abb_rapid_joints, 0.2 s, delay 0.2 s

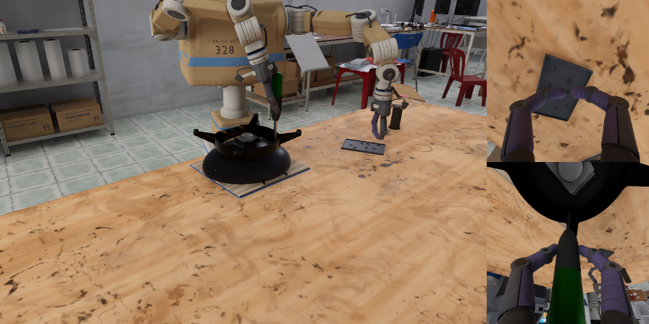R joints 113 0 -113 63 -55 28 9, 512 -7 208, 15 34 -93, -91 42 1, 26, tips 0 -21 146, 0 21 146. L joints 95 33 -117 57 -69 15 -82, 489 396 46, 1 0 -100, 95 -31 1, 6, tips 0 12 130, 0 -11 130. Torso joints 457. Base. Camera 1518 -424 542, -86 26 -43, 30 96 0
T_ROB_R: MoveAbsJ [112.9,-0.4,-112.5,63.4,-54.6,27.8,9.4], vmax, fine, tool0;
T_ROB_R: g_MoveTo 25.6;
T_ROB_R: Set_thumb [0.0,-21.1,145.7];
T_ROB_R: Set_index [0.0,21.1,145.8];
T_ROB_L: MoveAbsJ [95.1,32.9,-117.4,57.0,-69.0,15.4,-81.7], vmax, fine, tool0;
T_ROB_L: g_MoveTo 6.2;
T_ROB_L: Set_thumb [0.0,11.8,130.3];
T_ROB_L: Set_index [0.0,-11.0,130.2];
Set_torso [456.6];
Set_base [0.0,0.0,0.0];

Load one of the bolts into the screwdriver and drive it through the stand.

T_ROB_R: MoveAbsJ [112.3,-0.4,-112.7,63.3,-54.4,27.3,9.2], vmax, fine, tool0;
T_ROB_R: g_MoveTo 10.7;
T_ROB_R: Set_thumb [0.0,5.8,133.2];
T_ROB_R: Set_index [0.0,-17.6,124.0];
T_ROB_L: g_MoveTo 6.3;
T_ROB_L: Set_thumb [0.0,11.9,130.4];
T_ROB_L: Set_index [0.0,-10.3,130.1];
Set_base [0.0,-0.2,0.0];
